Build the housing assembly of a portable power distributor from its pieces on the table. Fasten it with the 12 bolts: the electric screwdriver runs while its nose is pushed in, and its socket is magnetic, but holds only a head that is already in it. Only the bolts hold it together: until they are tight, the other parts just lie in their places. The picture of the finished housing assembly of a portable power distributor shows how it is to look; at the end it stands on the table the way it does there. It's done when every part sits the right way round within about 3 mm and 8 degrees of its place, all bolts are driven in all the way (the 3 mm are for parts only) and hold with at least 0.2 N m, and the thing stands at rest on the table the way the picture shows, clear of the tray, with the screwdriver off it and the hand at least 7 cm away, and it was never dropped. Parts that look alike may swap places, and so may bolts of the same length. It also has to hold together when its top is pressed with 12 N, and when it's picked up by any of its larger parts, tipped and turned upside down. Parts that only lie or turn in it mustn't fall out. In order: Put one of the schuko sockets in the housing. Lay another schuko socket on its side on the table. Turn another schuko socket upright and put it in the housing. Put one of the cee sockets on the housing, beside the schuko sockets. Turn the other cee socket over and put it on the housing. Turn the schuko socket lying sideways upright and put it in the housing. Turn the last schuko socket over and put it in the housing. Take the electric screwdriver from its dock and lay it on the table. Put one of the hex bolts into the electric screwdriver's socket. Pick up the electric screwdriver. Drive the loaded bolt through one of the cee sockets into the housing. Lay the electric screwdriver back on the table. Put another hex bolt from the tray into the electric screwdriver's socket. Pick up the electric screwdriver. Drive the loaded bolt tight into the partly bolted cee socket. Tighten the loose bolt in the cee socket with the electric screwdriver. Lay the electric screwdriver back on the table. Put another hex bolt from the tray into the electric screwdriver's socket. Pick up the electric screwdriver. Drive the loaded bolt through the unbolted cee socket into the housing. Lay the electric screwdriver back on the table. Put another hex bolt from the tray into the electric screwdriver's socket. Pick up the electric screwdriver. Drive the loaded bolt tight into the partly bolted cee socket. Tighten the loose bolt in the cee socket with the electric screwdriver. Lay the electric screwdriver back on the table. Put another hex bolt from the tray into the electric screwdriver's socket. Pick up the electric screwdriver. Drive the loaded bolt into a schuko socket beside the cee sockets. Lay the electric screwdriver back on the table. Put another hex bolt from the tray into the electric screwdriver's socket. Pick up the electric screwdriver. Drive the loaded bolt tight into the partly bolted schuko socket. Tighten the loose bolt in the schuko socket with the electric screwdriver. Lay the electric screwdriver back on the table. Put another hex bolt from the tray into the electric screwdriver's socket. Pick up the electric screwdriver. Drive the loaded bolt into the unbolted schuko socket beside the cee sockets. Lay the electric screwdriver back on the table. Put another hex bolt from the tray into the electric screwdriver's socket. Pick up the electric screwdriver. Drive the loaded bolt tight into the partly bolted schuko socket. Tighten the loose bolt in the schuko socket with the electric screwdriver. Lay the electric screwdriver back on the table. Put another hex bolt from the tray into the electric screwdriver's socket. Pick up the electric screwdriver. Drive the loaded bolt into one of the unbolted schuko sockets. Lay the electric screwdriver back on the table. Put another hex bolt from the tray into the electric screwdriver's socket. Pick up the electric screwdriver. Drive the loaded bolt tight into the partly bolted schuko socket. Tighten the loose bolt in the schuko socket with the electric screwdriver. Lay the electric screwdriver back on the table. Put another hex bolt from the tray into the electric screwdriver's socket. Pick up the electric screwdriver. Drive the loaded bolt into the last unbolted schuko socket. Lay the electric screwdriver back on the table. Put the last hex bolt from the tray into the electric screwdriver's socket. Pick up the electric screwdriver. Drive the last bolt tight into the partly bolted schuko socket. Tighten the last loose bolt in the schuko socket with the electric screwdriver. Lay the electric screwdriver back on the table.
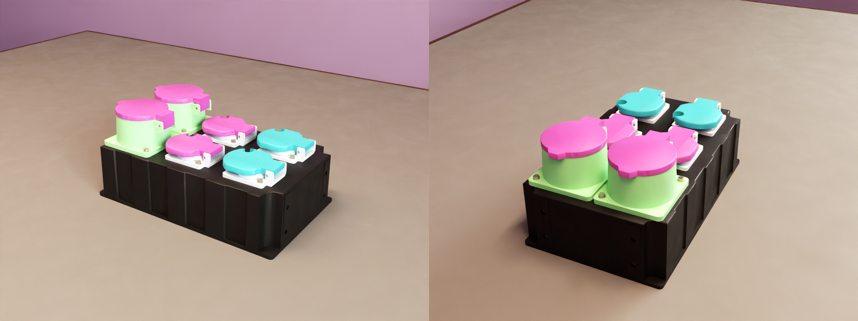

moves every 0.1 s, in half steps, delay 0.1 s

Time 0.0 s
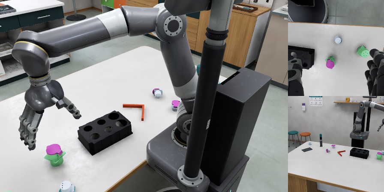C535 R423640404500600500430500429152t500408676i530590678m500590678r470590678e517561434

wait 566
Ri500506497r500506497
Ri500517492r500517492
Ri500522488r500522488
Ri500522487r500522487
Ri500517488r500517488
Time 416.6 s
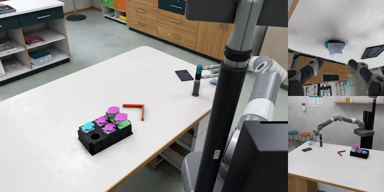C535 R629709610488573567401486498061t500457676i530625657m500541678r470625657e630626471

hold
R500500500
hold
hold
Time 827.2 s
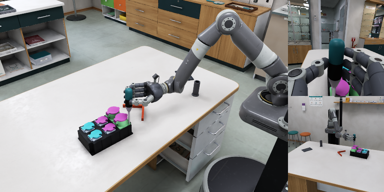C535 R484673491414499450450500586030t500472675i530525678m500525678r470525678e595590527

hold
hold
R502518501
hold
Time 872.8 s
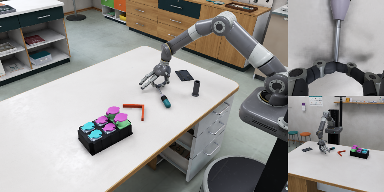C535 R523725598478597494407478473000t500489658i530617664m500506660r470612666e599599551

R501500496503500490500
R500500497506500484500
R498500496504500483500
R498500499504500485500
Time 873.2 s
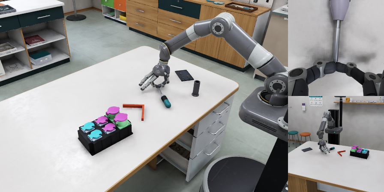C535 R523725597486599496405486472000t500489658i530617664m500507660r470612666e594602547

hold
hold
R499500504
R498500506
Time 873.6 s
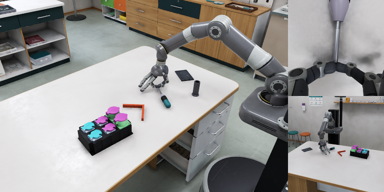C535 R523725597491600497404491472000t500489658i530617664m500507660r470612666e593603546

R498500509
R498500509
R498500509
hold
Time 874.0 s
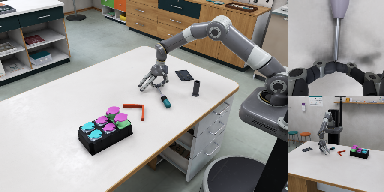C535 R522725599491600497404491472000t500490658i530617664m500506660r470612666e592604546

Rt500501499m500498498
R500498500r500501500
Rr500502499
Rr500501500
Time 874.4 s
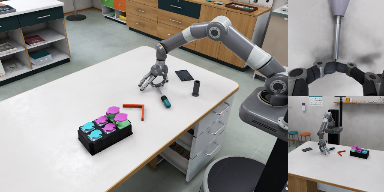C535 R522725599491600497405491472000t500490658i530617664m500506660r470613666e592604547

Rr500499501
R500500500
hold
hold
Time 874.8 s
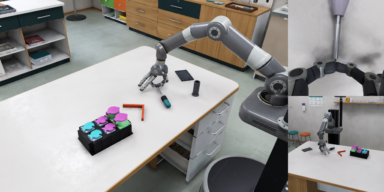C535 R522725600491600497404491472000t500490658i530617664m500506660r470613666e592604547

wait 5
Rt500499500i500502498m500501499r500503498
Rt500495500i500505495m500505500r500508493
Rt500493500i500507493m500508500r500511491
Ri500506495
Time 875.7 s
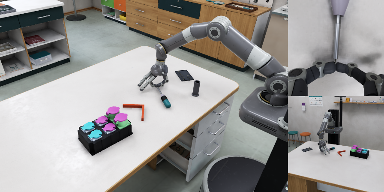C535 R522725600491600497405491472001t500486657i530621660m500511660r470620661e592604547

Ri500504497
hold
hold
R500498500
R499492502
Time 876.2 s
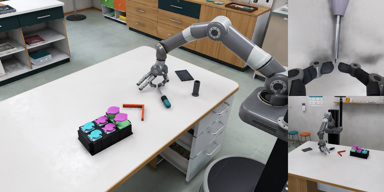C535 R522725600491600497404491472009t500483657i530625657m500515660r470624657e592604547

R497482503
R497464503
R499450502
R502452501
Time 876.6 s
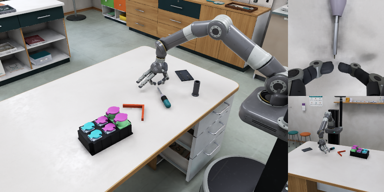C535 R522717600491600497405491472009t500483657i530625657m500515660r470624657e594601546

R503464500
R503484500
R500496500
hold
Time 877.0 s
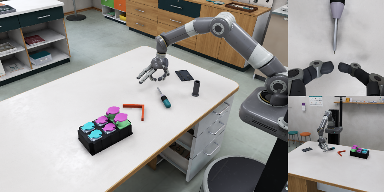C535 R522713600491600497405491472009t500483657i530625657m500515660r470624657e595599545

hold
hold
hold
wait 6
Rt500498503i500499501m500502502r500499501
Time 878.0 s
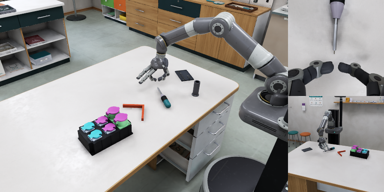C535 R522713600491600497405491472009t500483657i530625657m500515660r470624657e595599545

Rt500484514i500492507m500516513r500492507
Rt500458522i500480514m500544521r500480514
Rt500436517i500475517m500558517r500472518
Rt500441505i500476514m500552505r500475514
Rt500463497i500483508r500484508
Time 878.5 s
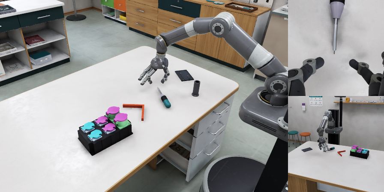C535 R522713600491600497405491472084t500447680i530607670m500555681r470606670e595599545

Rt500481495m500517497
Rm500510498
hold
hold
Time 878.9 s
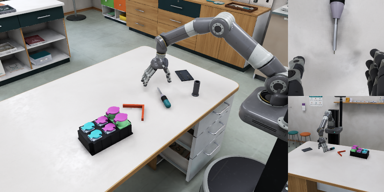C535 R522713600491600497404491472152t500409677i530590678m500588679r470591678e595599545

hold
hold
R501498498t500507500i500493500m500493500r500493500
R503498490t500513500i500487500m500488500r500488500
R506496477500500497500i500488500m500489500r500489500
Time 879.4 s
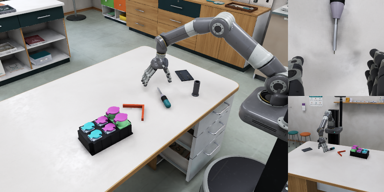C535 R522713600491600497404491472152t500409676i530588678m500589679r470589679e595599545

R511496462t500509499i500489499m500490499r500490499
R515496450501500496500t500507500i500489500m500490500r500489500
R521494437t500507500i500488500m500489500r500489500
R523494426501502496500t500507500i500487500m500489500r500489500e508460447
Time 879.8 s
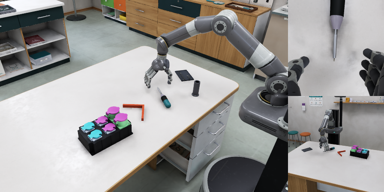C535 R525712592493600498404493472128t500422676i530572678m500573678r470573678e596594540

R524492421502502494500t500507499i500488500m500489500r500489500
R523494420502500494500t500508499i500488500m500489500r500489500
R524496421501500493500t500508499i500488500m500489500r500489500
R525496424t500509500i500488500m500489500r500488500
